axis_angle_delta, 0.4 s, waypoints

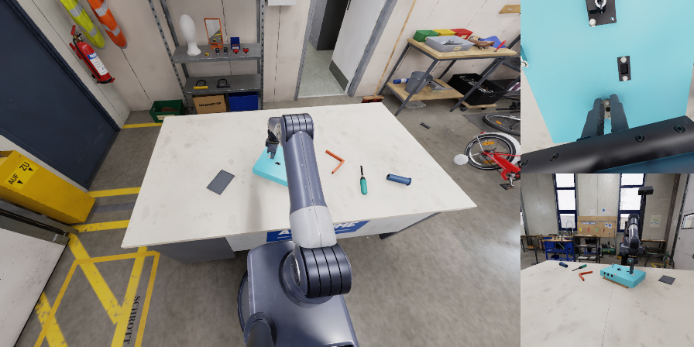R 684 2 82, -1 1 -100, -93 38 1, 12. Base. Head -6 54. Camera 15 146 842, 58 -6 -81, -10 -99 0

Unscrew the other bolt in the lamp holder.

position: 0.0 -0.1 0.1; rotation: 0.00 0.00 -1.00 46.7
